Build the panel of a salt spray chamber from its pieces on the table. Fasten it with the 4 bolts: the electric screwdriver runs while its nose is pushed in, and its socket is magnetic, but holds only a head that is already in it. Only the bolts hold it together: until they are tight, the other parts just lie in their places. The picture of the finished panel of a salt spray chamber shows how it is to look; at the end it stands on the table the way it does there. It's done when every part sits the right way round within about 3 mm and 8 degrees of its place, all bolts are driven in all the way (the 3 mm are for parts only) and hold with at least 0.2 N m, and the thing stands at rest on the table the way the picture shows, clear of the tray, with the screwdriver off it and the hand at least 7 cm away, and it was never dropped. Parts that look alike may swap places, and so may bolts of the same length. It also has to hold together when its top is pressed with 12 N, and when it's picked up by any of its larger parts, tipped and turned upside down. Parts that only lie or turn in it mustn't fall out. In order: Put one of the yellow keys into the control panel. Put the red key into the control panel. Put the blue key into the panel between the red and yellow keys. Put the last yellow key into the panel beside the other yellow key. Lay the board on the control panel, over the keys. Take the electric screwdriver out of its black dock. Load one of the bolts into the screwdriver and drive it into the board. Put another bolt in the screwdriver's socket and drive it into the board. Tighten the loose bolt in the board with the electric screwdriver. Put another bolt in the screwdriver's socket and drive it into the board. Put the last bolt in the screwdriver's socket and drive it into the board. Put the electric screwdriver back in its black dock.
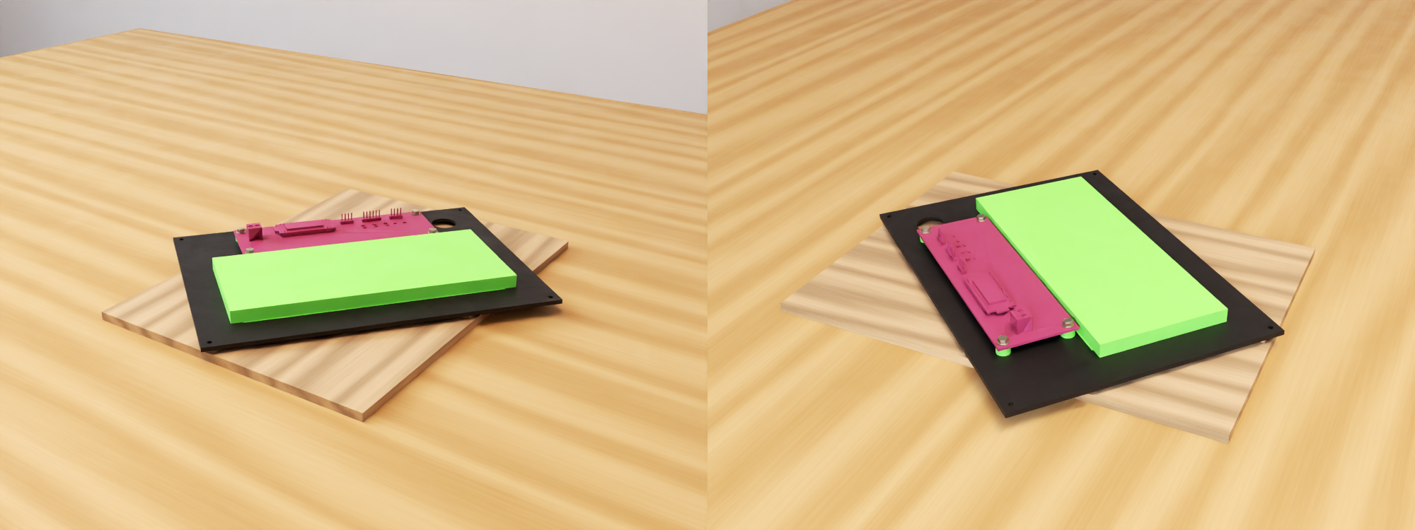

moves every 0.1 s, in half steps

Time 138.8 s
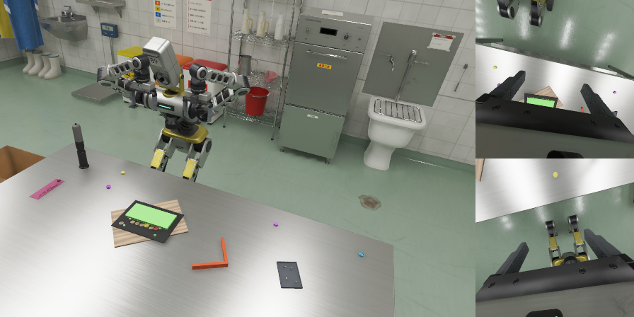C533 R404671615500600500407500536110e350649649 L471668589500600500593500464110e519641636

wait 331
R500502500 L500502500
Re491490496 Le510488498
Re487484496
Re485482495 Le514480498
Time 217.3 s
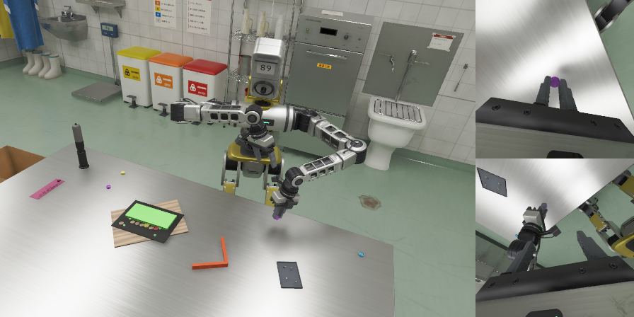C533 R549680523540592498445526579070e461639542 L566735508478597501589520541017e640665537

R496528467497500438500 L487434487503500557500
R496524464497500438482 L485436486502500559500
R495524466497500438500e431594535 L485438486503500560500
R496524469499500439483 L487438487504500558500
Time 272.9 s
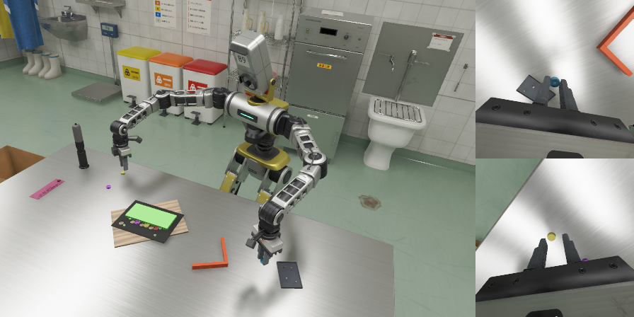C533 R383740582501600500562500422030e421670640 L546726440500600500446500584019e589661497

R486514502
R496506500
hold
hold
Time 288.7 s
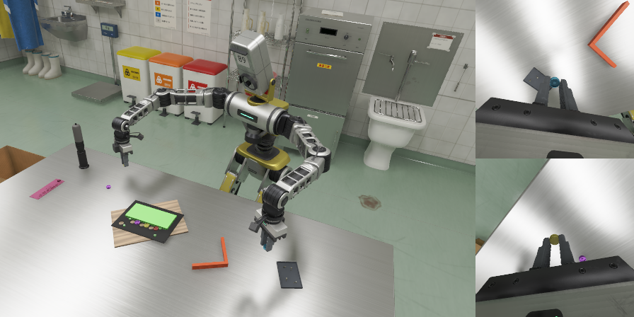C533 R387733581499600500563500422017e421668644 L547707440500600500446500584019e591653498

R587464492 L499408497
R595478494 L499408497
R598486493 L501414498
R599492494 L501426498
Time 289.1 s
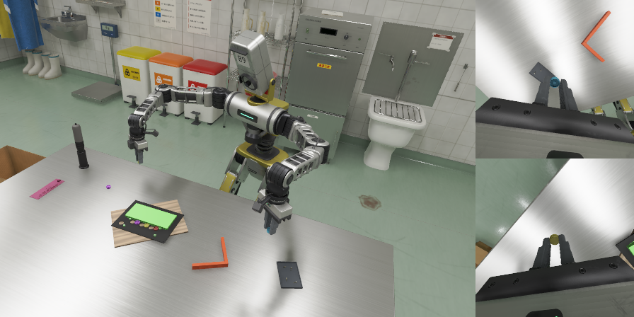C533 R406727580499600500563500422017e421666650 L547687440500600500446500584019e587646498

R593494493 L498444499
R579496495 L496464500
R560496497 L497480501
R539496497
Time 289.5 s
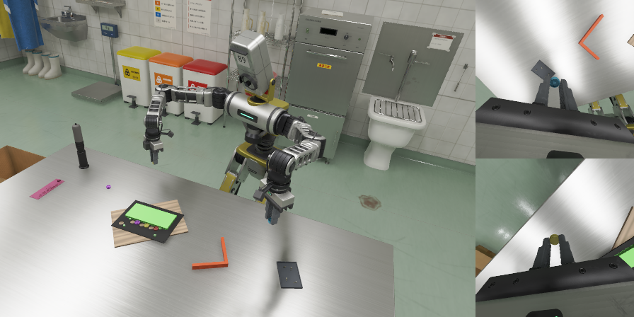C533 R423726579500600500563500422017e421666651 L547678440500600501446500584019e583642499

R521498499 L500498500
R509498500
R503500499
hold
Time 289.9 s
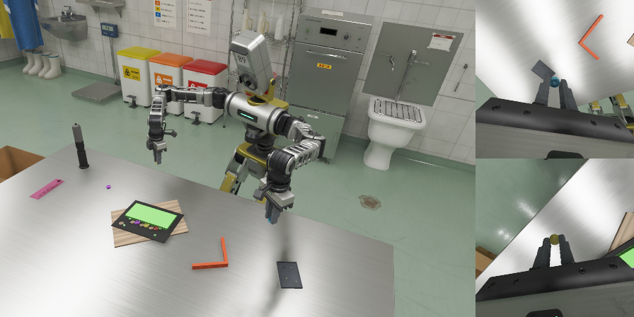C533 R426726578500600500563500422017e421666650 L547678440500600501446500584019e583642499

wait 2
B500500499
R498500504 L496500500 B500500495
R497500510500502500500 L487500500498502499500 B500500488
R494500521500504500500 L470500501498506499500 B500500479
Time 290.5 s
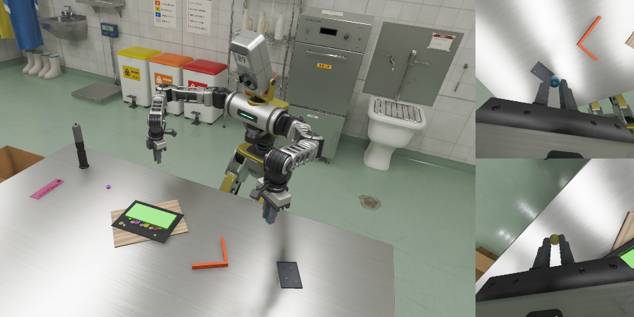C533 R425726581500600500561500421017e422666653 L543678440500600500448500585019e580642499

R492500530500506500500 L456500503500508500500 B500500470
R490500533500508500500 L451500504500508500500 B500500461
R492500534500508500500 L453500505500508500500 B500500453
R495500533500508500500 L454498506500508500500 B500500447
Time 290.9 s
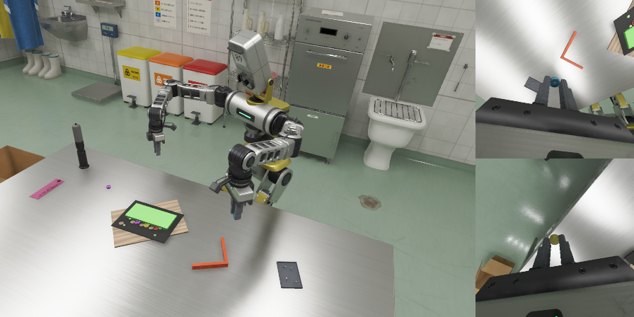C533 R421726601500600500548500412017e429665673 L514678443500600500463500593019e557641497

R498502530500508500500 L458498508500506500500 B500500441
R500502527501506498500 L462500510498506499500 B500500435
R500500527501506498500 L465500512498506499500 B500500429
R501498525500506500500 L470500512500506500500 B500500424
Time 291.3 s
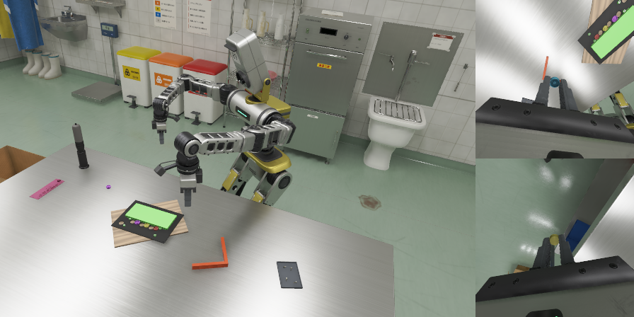C533 R421726631500600500525500403017e445665699 L474678455501600500486500599019e524641504

R503500521 L470500519500508500500 B500500421
R504500518500504500500 L485500521499504502500 B500500419
R505500512 L496500516 B500500417
R505498507 L510500516501500503500 B500500416
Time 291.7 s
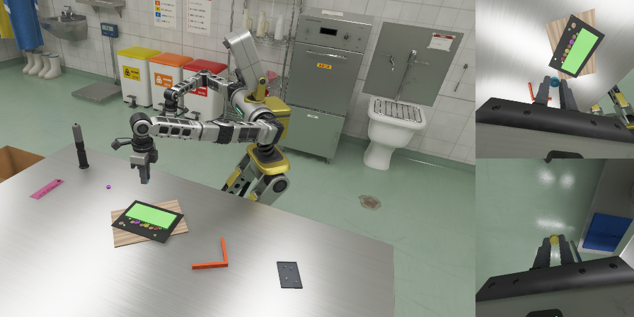C533 R430726664500600500498500400017e471665723 L435678482500600500513500599019e498641512

R502500505500502500500 L494500508 B500500416
B500500417
R498500499500500500500 L504502504 B500500419
R497500496 L509500496 B500500422
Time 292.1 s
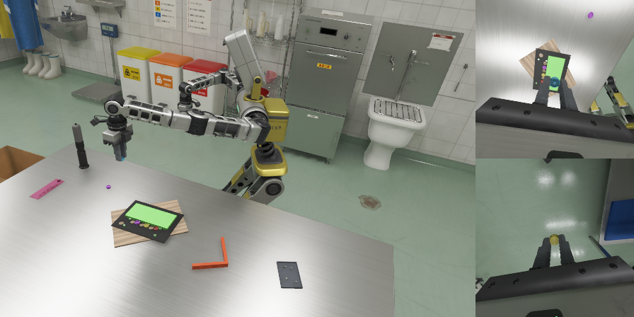C533 R446726692500600500473500404017e500665739 L406679515500600500537500593019e475641525

R496498491500498500500 L495496479500498500500 B500500425
R491500491500496500500 L490498479 B500500429
R489502490500496500500 L496502491496502498500 B500500435
R487498487500496500500e480494495 L508500470498494499500 B500500442
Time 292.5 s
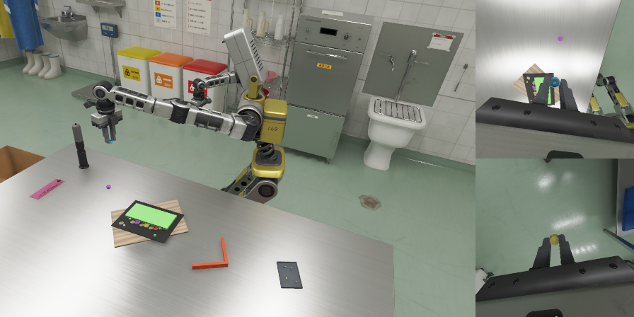C533 R462726710500600500455500411017e525665745 L386678544500600499556500583019e456642549

R482500482500494500500 L512500463500490500500 B500500448
R479500483500494500500 L513500460502492501500 B500500455
R480500481500494500500 L515498465502494501500 B500500463
R478500482500494500500 L515498461502494501500 B500500471
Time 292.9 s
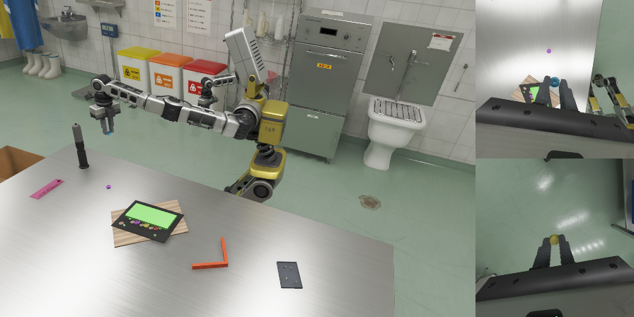C533 R472726717500600500447500415017e538664746 L380678558500600500562500578019e449641550

R474500480500492500500 L515500456500494500500 B500500480
R472500479500492500500 L516502454500492500500 B500500488
R472500479502492501500 L518500455500492500500
R476500481502494501500 L516500459501492498500
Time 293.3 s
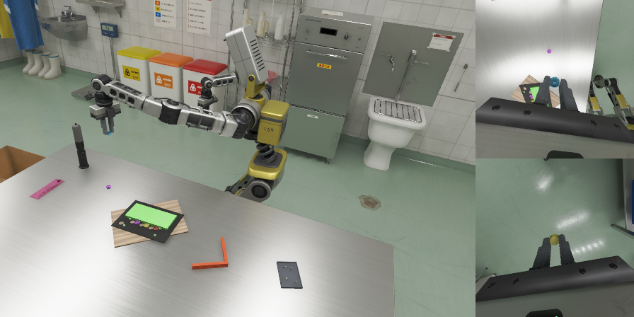C533 R470726716500600500448500414017e536665745 L381678556500600499561501579019e449642543

R481498484500496500500 L512500468501494498500
R488500492 L506500483
R495500497500498500500 L504500493
L501500498
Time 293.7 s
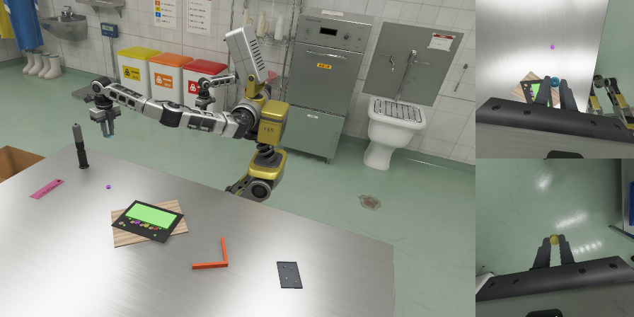C533 R467726714500600500450500413017e532665745 L383678551500600500559500581019e451642539

hold
hold
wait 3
B501500500
B505500499
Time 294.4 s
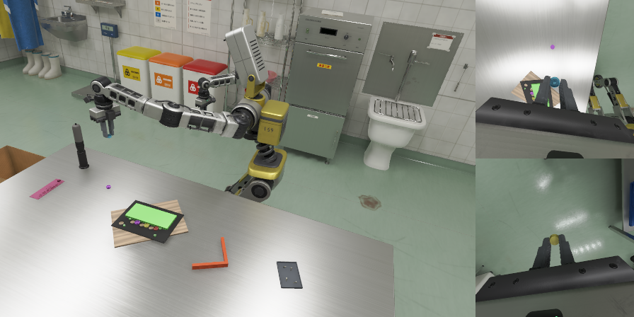C533 R467726714500600500451500413017e532665745 L382678551500600500559500581019e451642539

L499500502 B512500499
R499502502 B519500498
R501502503 L496502504 B527500497
L497500505 B534500496
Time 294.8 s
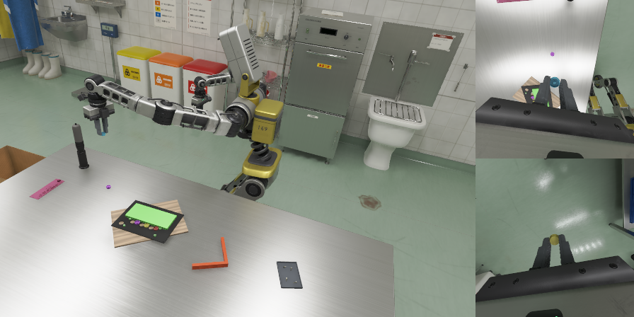C533 R460726718500600500450500413017e526665747 L373678556500600500560500580019e443642542

R501500503 L497500505500502500500 B541500496
R501500503500502500500 L497502505 B547500495
B553500494
R502502501 L497502505 B558499494
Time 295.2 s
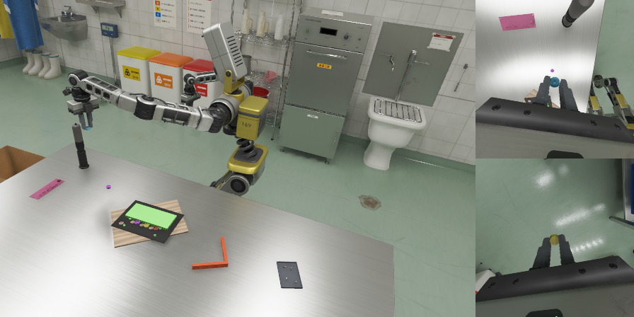C533 R442726726500600500448500415017e510665754 L352678566500600500561500579019e423642550

R501502503 B562499493
R503500504 L498500504 B565499493
R502500501 B568500493
B571500492
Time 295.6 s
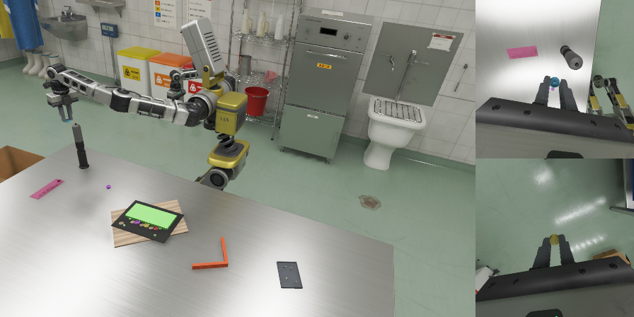C533 R418726737500600500446500416017e488665763 L324678579500600500563500578019e395642563

L497502501 B573500492
B574499492
R502500501 L499500502 B573499492
B572499492
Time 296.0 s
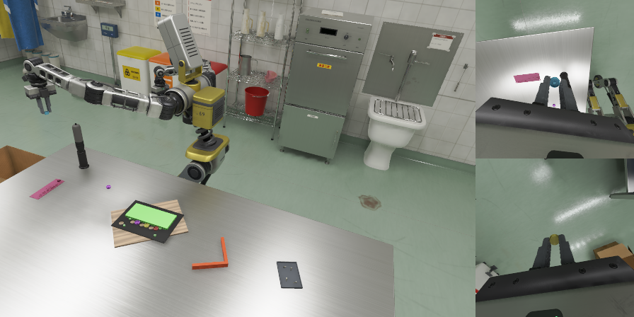C533 R391726751500600500444500417017e461665775 L293678595500600500565500576019e364642577

B571500492
R498500499 L501500498 B569500493
B565500493
B561499493
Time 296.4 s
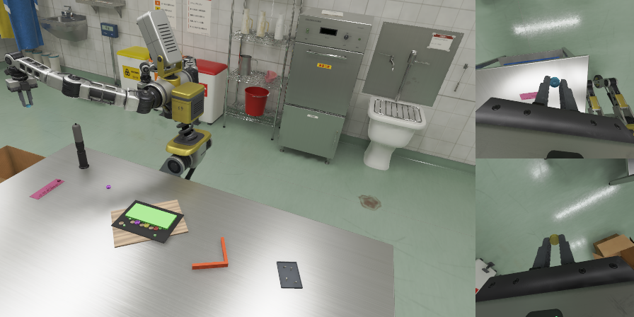C533 R366726763500600500442500418017e437665786 L265678609500600500567500575019e335642590

L503498499 B556499494
R500500500 L501498498 B551500495
R498500499 L503500495 B546500495
R499498497 L503500495 B540500495
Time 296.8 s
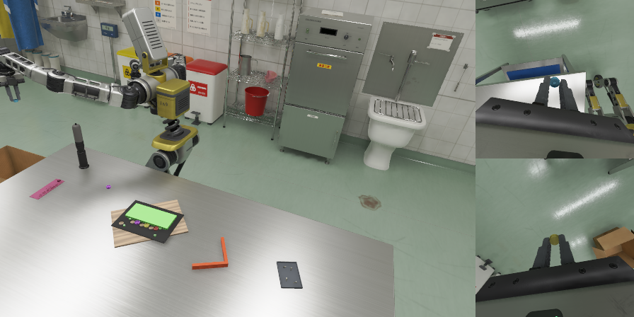C533 R348726772500600500441500419017e418665794 L245678620500600500568500574019e314642600

R498500499 B533500496
L502498496 B525500497
R499498497 L503498495 B518500498
R499498497500498500500 L503498495 B511500499
